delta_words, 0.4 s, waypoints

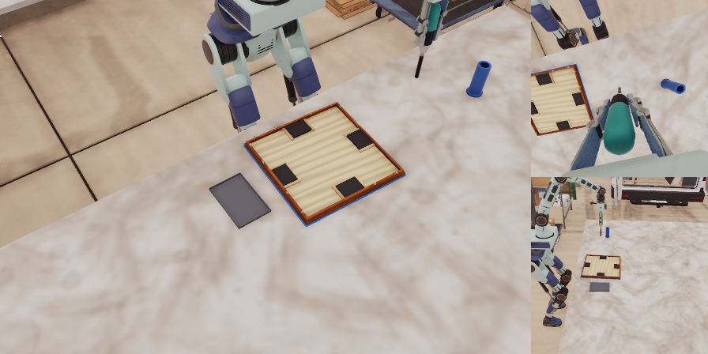R 404 842 1147, 0 100 0, 83 -1 56, 35. Base. Camera 1099, -1 78 63, 100 1 0

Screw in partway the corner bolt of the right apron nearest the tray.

R left 137 down 16 near 46 tipaway 0 close 35 B500500500
